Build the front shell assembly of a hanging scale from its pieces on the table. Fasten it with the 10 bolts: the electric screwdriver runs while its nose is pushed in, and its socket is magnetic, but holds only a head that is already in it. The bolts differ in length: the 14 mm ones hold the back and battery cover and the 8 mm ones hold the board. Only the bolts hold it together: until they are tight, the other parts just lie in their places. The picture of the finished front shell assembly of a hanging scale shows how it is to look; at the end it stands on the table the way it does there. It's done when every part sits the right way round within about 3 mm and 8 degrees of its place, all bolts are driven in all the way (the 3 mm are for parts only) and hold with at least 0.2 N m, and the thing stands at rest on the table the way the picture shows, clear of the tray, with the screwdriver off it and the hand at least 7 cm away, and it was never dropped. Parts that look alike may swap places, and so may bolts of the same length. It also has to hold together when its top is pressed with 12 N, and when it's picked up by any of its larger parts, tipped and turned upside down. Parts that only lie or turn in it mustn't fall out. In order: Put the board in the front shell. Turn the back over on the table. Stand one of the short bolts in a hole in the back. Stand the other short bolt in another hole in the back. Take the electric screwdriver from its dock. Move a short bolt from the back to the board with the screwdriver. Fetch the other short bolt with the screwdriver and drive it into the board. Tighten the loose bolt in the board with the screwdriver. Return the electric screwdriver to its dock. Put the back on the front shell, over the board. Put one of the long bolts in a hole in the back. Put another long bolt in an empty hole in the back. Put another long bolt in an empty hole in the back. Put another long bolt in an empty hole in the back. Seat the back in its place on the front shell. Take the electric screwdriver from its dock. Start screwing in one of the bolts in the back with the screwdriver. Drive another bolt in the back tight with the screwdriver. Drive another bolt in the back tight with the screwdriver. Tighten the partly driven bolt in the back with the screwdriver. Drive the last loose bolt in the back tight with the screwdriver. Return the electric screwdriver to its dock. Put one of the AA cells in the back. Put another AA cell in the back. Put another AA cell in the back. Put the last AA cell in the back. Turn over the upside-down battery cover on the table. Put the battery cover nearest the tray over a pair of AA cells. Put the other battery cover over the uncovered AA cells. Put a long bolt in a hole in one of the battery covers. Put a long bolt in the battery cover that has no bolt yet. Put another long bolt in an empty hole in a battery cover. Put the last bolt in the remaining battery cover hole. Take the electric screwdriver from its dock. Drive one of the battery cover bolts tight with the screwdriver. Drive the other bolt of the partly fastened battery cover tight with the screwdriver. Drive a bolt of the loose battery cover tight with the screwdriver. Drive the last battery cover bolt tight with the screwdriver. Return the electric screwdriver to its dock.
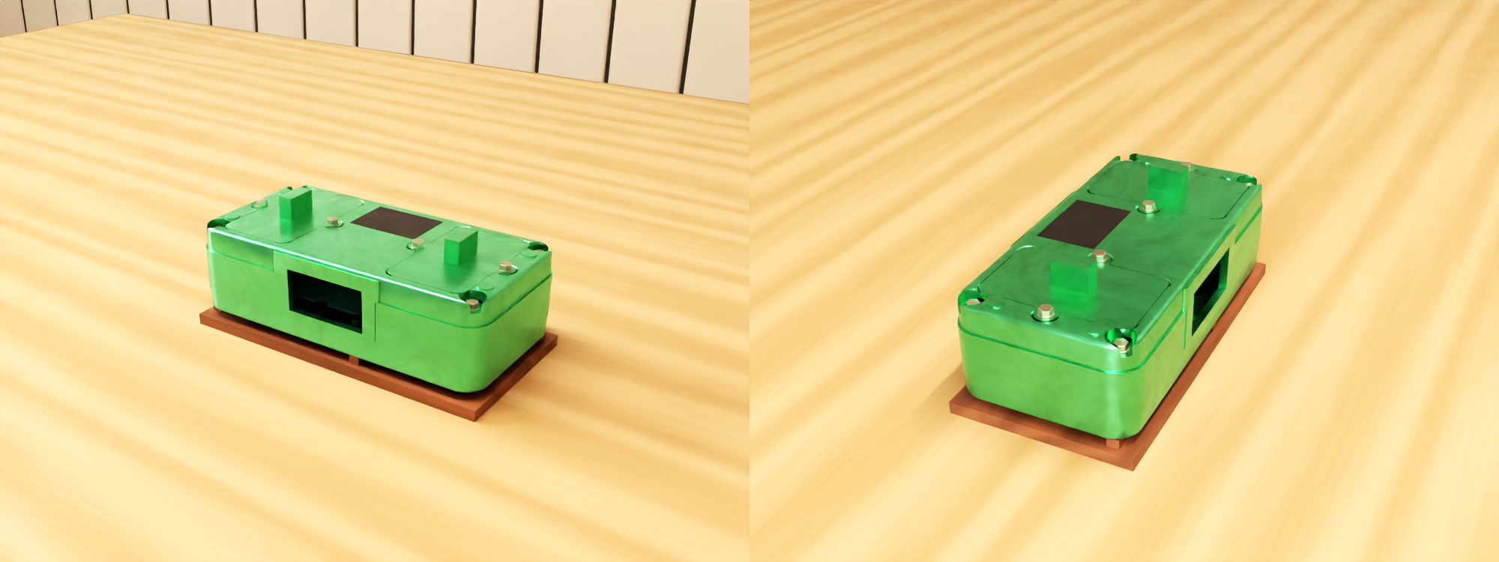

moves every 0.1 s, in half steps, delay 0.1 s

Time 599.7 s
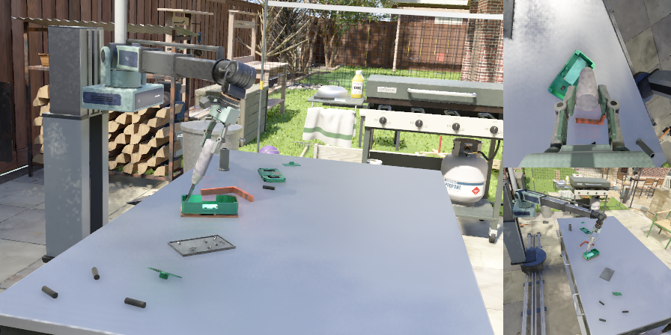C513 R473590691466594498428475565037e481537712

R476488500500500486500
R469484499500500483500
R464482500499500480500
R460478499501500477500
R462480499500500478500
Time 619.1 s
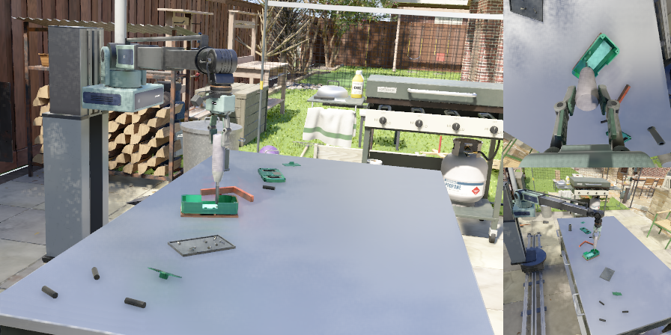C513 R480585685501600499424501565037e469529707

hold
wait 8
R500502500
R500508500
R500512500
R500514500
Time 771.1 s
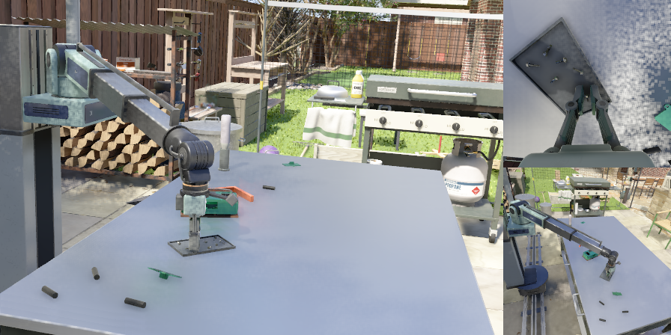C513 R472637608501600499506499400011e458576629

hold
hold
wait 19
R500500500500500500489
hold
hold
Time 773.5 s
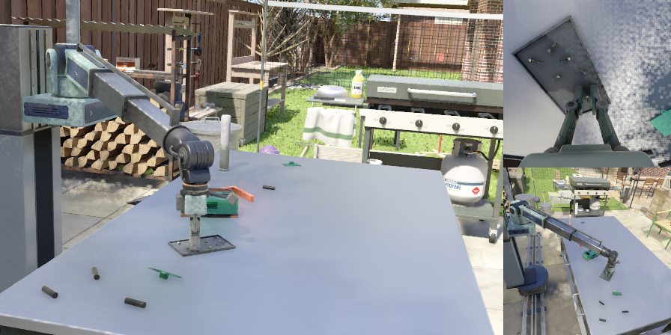C513 R472637608501600499513499401011e458576629

hold
hold
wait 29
R500498500
R500490500
R500478500
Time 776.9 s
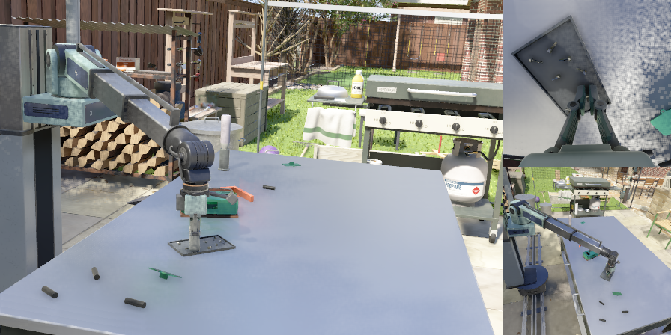C513 R472637608501600499513499401006e458576629

R499464504499500497500
R497456515500500493500
R495454533502498482500
R490456551506496470500
R484458574509494455500
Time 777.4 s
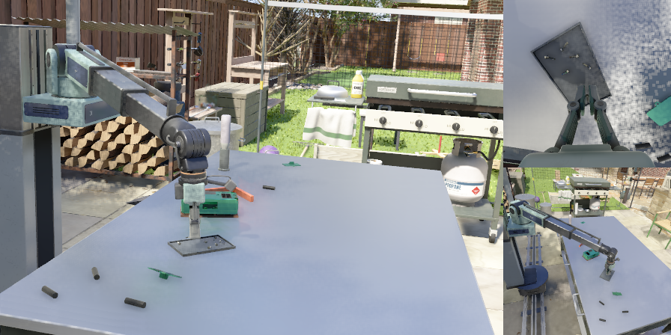C513 R471629612507600500514499401006e455570631

R479460595511494445500
R477464610513492434500
R475466616514492430500
R473468619516492426500
R472468621518492427500
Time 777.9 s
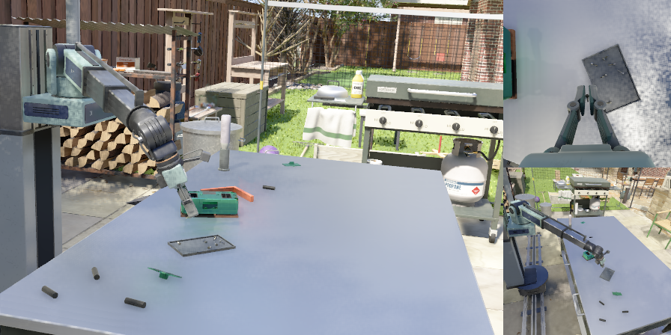C513 R467621632547588509519500402006e431567646

R470470622518490427500
R470472622519490429500
R470474622520490427500
R469478617521492430500
R471482608519492436500
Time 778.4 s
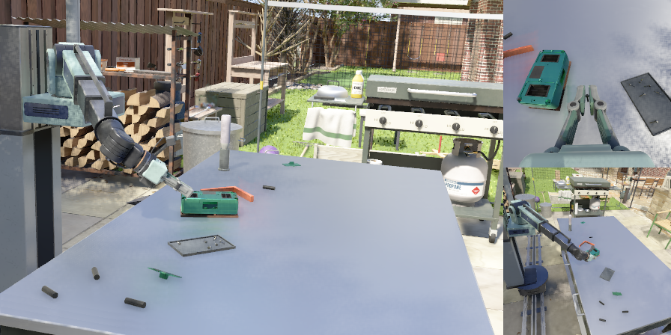C513 R460615658583552523525502403006e405578664

R473490593518494445500
R480500573515494457500
R484514552511494469500
R490526532508496481500
R496532517
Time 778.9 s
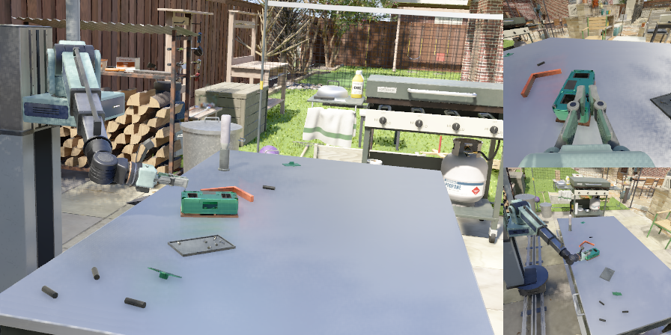C513 R455615674593518530530504405006e394594677

R500530507
R501526503
R500518500
R500512500500500500500
hold
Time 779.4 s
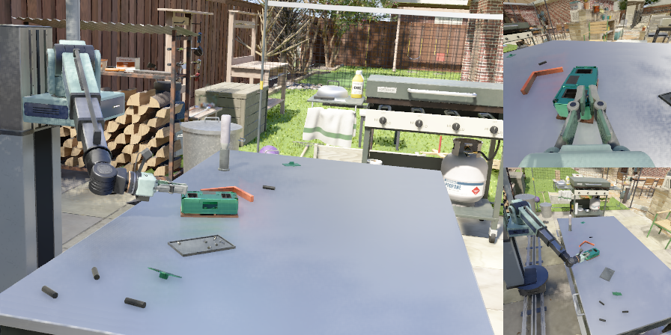C513 R455620676594515531531504405006e393601679

hold
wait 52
R498502499
R497504498
hold
R497504498
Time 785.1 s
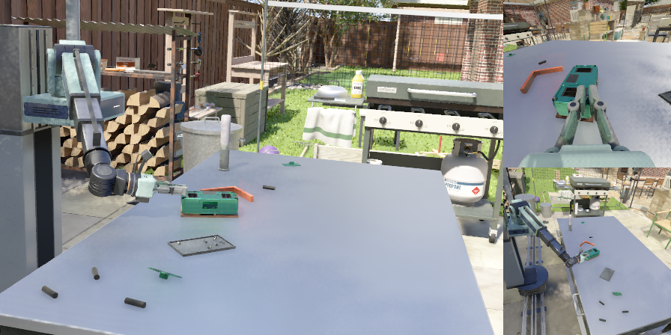C513 R455621676594515531531504405006e393602678

R498504499
hold
R500504500
hold
R500504500
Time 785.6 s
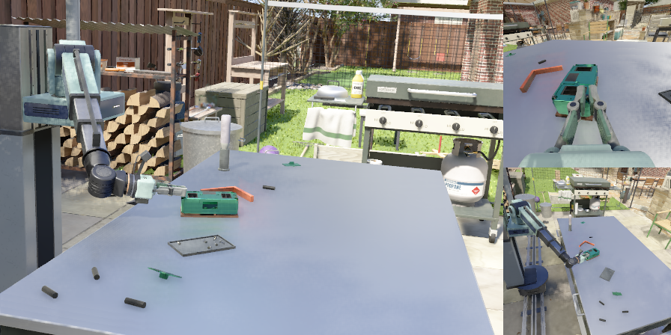C513 R454622675594515531531504405006e393603678

R500504500
R500504500
R500504500
R500504500
R500504500
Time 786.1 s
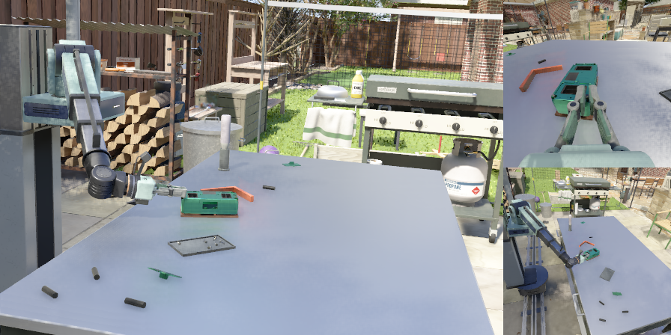C513 R454623675594515531531504405006e393604678

hold
hold
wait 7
R500500500500500500514
R500500500500500500505
hold
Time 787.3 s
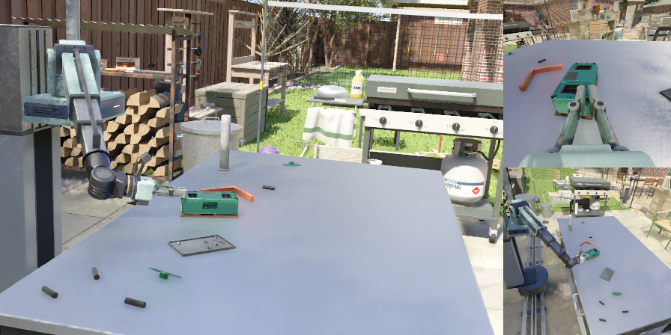C513 R454623675594515531531504405007e393604678

hold
hold
hold
hold
hold
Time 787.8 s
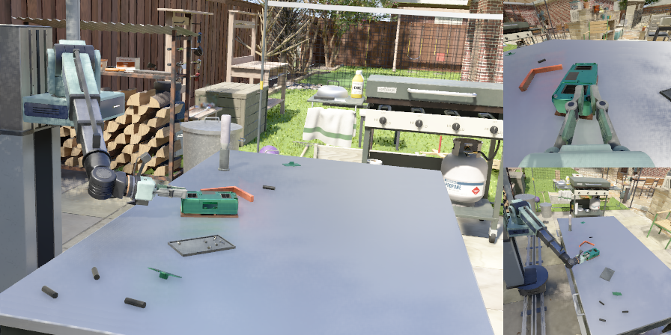C513 R454623675594515531531504405011e393604678

hold
hold
hold
hold
hold
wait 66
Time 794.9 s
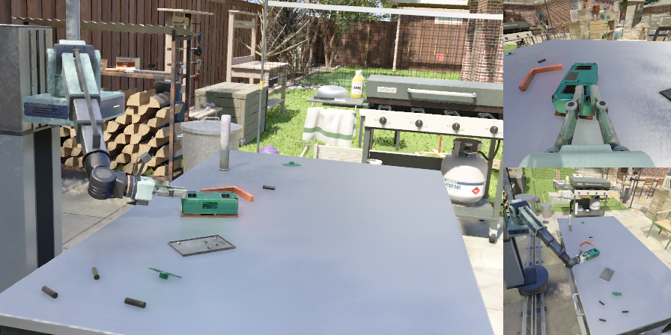C513 R454623675594515531531504405011e393604678

hold
hold
hold
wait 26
R500492500
R498484499
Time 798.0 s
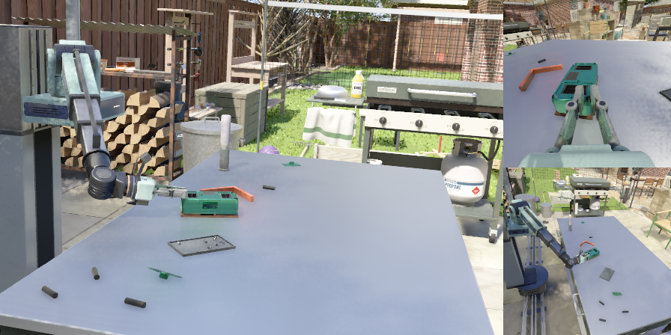C513 R454623675594515531531504405011e393604678

R499470497
R501462496499502502500
R506464487497506508500
R510472478494510515500
R516486462491518528500
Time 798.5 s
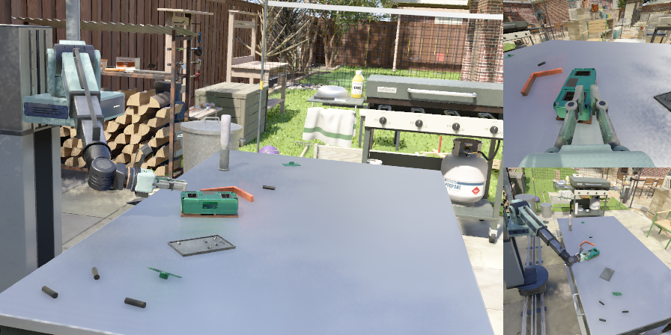C513 R455617674594518529529504404011e393598678

R521496447489524538500
R526510433490530551500
R532516420491536559500
R533522411492540565500
R531524408494542566500
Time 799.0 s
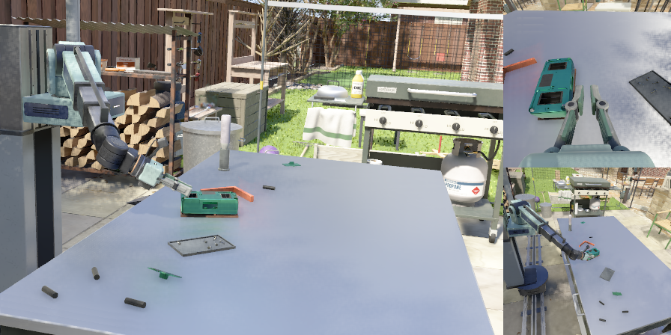C513 R460618662587549510509504401011e399584677

R529526406497542568500
R529526406502542569500
R531526408507542568500
R532528410512542568500
R532528413516542566500
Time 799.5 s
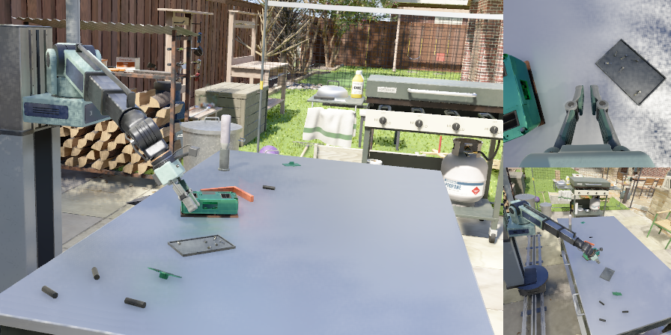C513 R467623643554584490479502402011e421572670

R529528418518540563500
R525522427518536556500
R520518439517530546500
R517514454515522534500
R512512465513518528500
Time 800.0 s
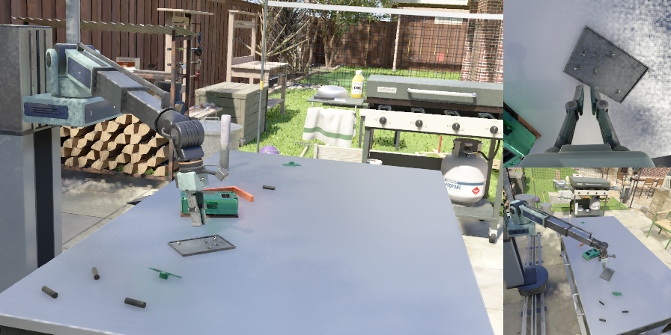C513 R473628627515599494454501411011e448568652

R510508475509512518500
R508506481507508514500
R505504489504506508500
R503502492503504507500
hold
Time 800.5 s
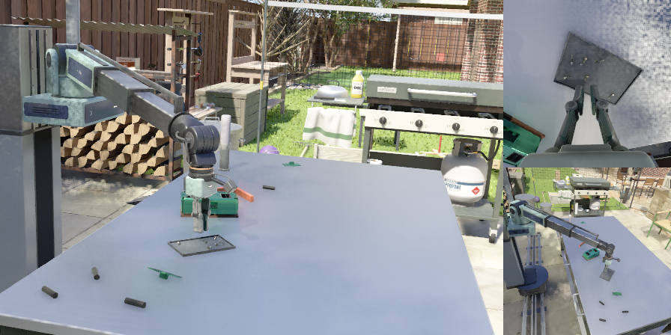C513 R474630623502600499447500415011e459569643

hold
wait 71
R505502496
R512504493500498500500
R521510487501494498500
R528516483501492498500
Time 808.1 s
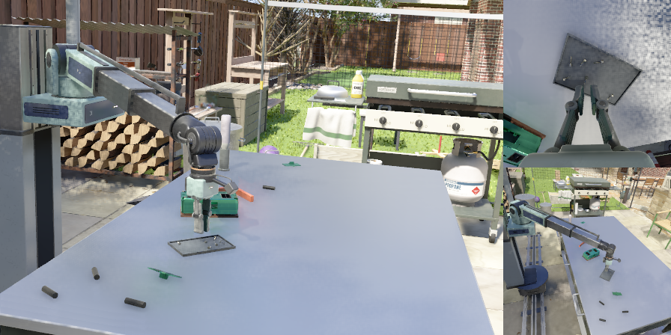C513 R475630622501600499447500415011e460570642

R527522485
R519524489500496500500
R508524496
R501522498
R500520500
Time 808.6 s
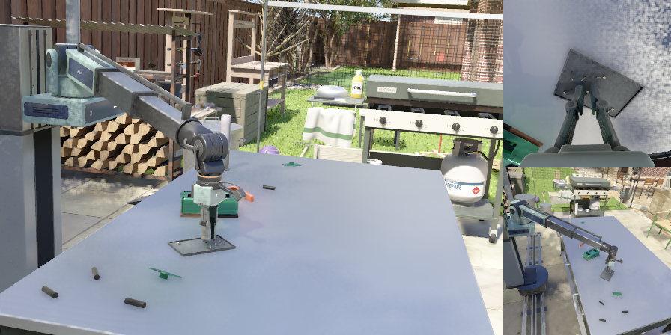C513 R480634619501600500450500413011e464573639

R500514500
R500508500
hold
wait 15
R500500500500500500494
R500500500500500500494
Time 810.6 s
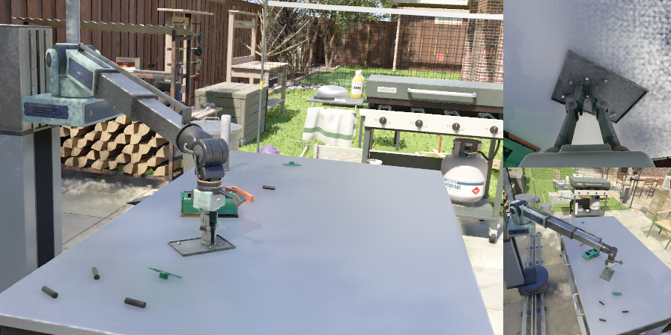C513 R480637619501600500451500413011e465576639

R500500500500500500494
hold
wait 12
R500496500
R500494500500496500500
R500494500500492500500
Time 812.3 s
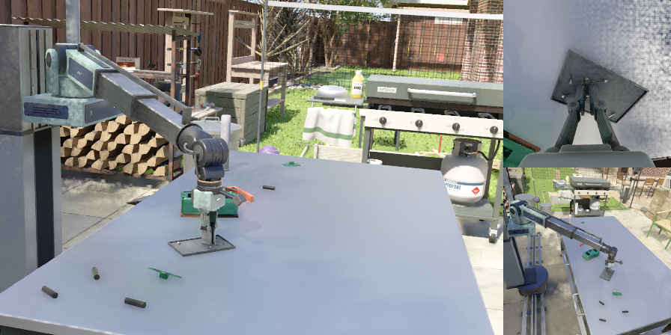C513 R480637619501600500451500413006e465576639

R500498500500486500500
R501500503500480500500
R501500503500476500500
R501500503500474500500
R502500501500476500500
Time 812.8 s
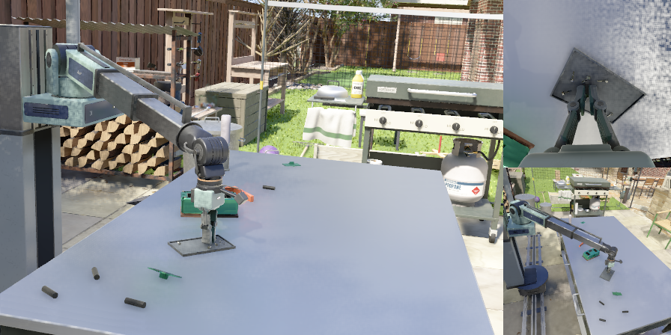C513 R480636620501600500460500408006e465575639

R502500501500480500500
R502500501500486500500
R500500500500490500500
R500502500500492500500
R500504500
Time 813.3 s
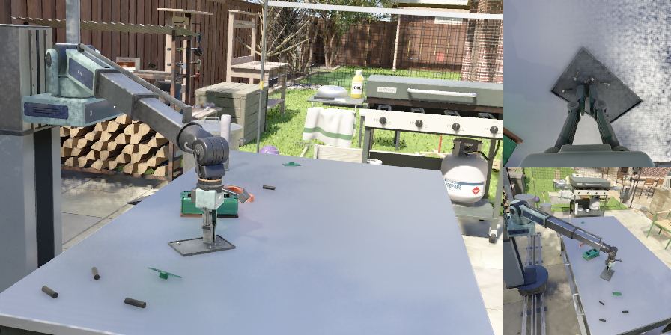C513 R480636620501600500473500404006e465575639

R500506500500498500505
hold
hold
hold
hold
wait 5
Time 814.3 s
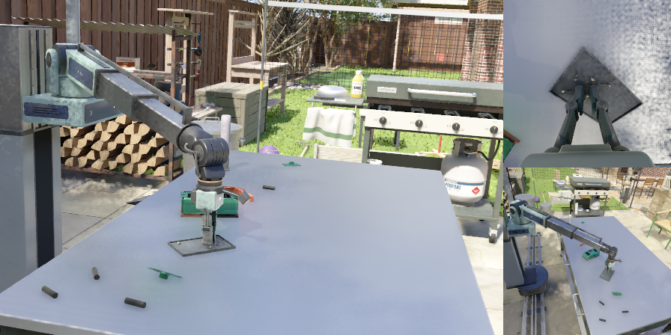C513 R480637620501600500475500403011e465576639

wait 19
R501500498500508500500
R501500498500518500500
R501500498500526500500
R501500498500530500500
R499500497500530500500
R501500496500528500500
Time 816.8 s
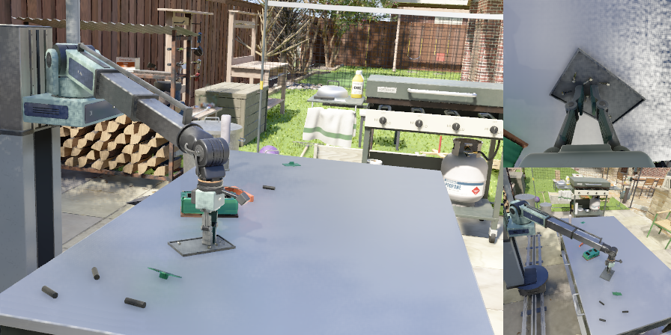C513 R480637620501600500463500407011e465576639

R499500497500520500500
hold
hold
R500500500500502500500
hold
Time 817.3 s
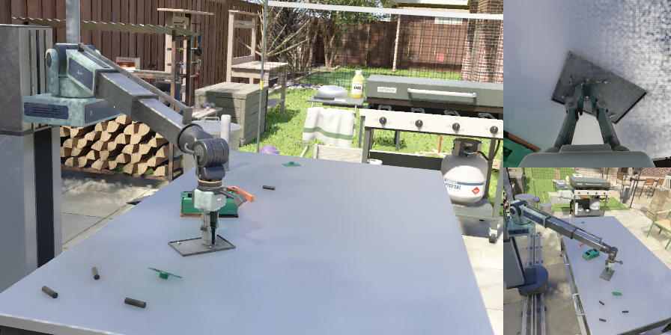C513 R480637619501600500451500413011e465576639

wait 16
R500500500500506500500
R500500500500514500500
R498500499500520500500
R499500497500520500500
R499500497500516500500
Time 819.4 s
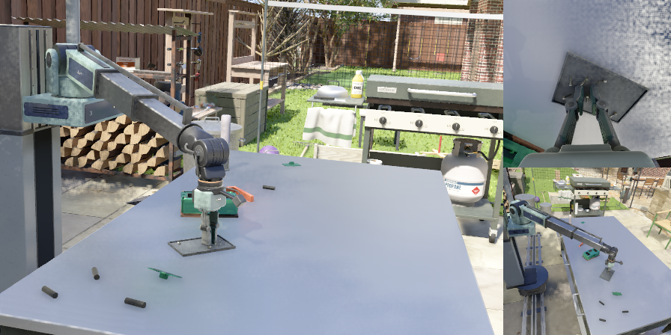C513 R480637619501600500445501416011e465576639

hold
R500502500
hold
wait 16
R500500500500500500494
R500500500500500500494
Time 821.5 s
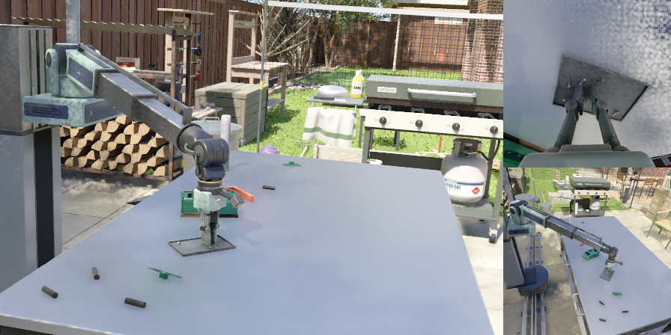C513 R480637619501600500440501420011e465576638

R500500500500500500494
hold
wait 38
R500492500
R499480502
R499466504498500499500
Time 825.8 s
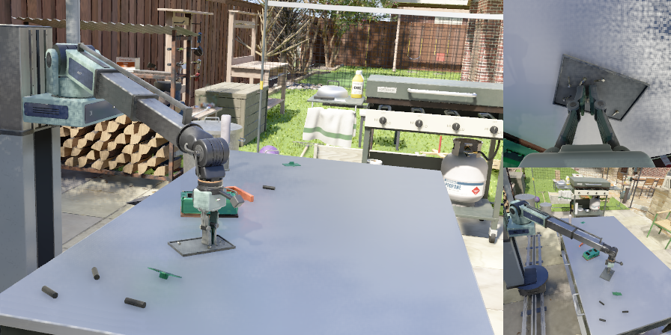C513 R480637619501600500440501420006e465576638

R501458513496498495500
R504456529492498487500
R507458551487496479500
R510460574480494469500
R511462594472492459500
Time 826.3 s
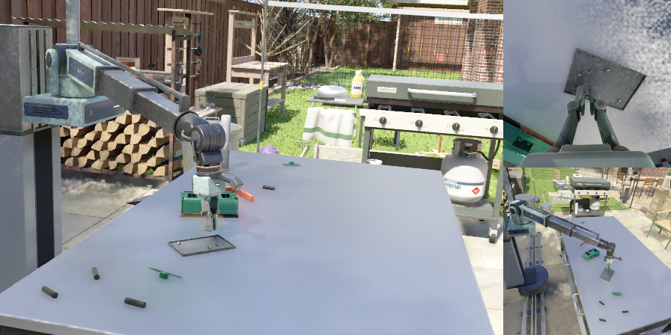C513 R481628624509599495441501419006e462569645

R514464611468490452500
R515466621465488448500
R516468627466488446500
R516470629468488444500
R516472629469488443500
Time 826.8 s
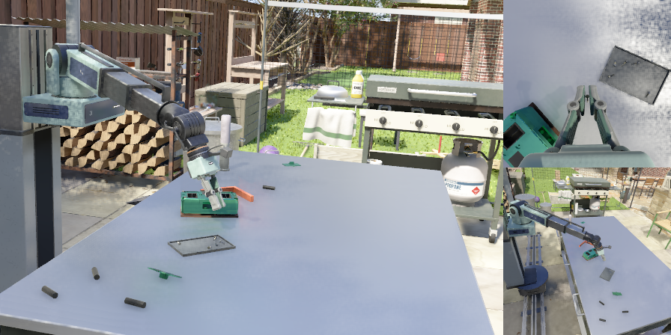C513 R483621648544587475448502415006e445567677

R516472629470490441500
R514474623472490442500
R515476617474490446500
R512480600478492454500
R509486586482492459500
